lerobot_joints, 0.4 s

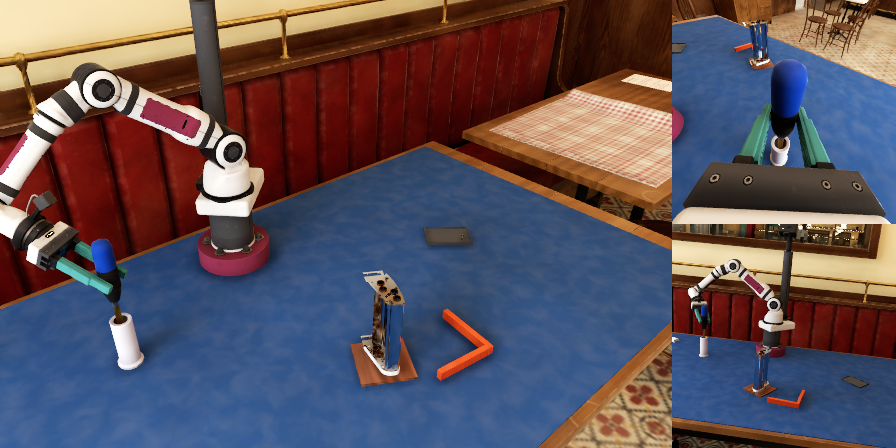R joints 135 46 87 10 115 -1, -109 -366 197, 88 -16 -44, -18 -98 -1, 34. Camera 354 -1134 804, -8 85 -52, 100 9 0
{"j1.pos": 134.5, "j2.pos": 46.3, "j3.pos": 87.2, "j4.pos": 10.0, "j5.pos": 114.7, "j6.pos": -0.6, "grip.pos": 43}

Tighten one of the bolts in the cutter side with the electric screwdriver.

{"j1.pos": 134.5, "j2.pos": 39.6, "j3.pos": 84.7, "j4.pos": 5.3, "j5.pos": 124.8, "j6.pos": 0.5, "grip.pos": 0}
